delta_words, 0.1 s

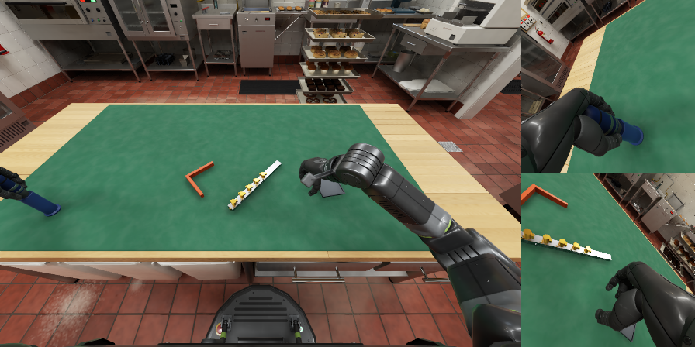R 151 452 334, 0 100 0, -34 0 94, 23, tips 15 20 125, 15 74 126, 6 43 74, -10 41 66, -21 39 59. L -776 459 317, 1 100 1, 50 0 -87, 28, tips 19 -23 125, 23 -67 126, 6 -65 124, -10 -43 56, -22 -42 51. Base. Head 0 46. Camera 587, 0 76 65, 100 0 0

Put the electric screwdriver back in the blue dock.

R right 0 open 1t500499499i500500500m500500500r500500500l500500500 L right 1 tipaway 0 open 2t500501500i499499500m500499500r500500500l500500500 B500500500
